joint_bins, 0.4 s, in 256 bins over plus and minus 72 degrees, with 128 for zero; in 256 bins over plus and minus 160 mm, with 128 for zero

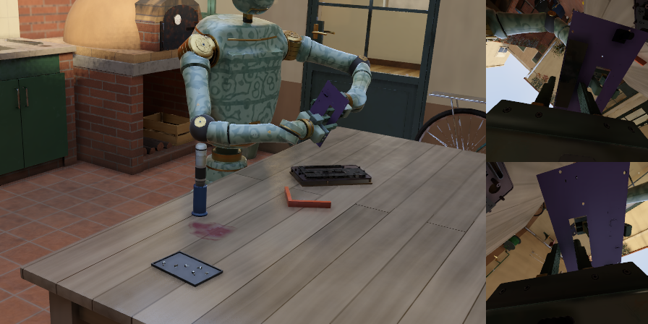R joints 46 25 -46 87 -69 60 -67, 507 20 196, 0 100 1, -86 -1 50, 27. L joints 79 54 -96 111 -4 39 80, 434 43 235, 0 -100 0, 87 0 -50, 43. Torso joints 282. Base. Camera 1784 -1608 692, -69 66 -30, 68 73 5

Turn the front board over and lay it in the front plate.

128 128 128 128 128 128 128 45 128 128 128 128 128 129 128 101 128 128 128 128
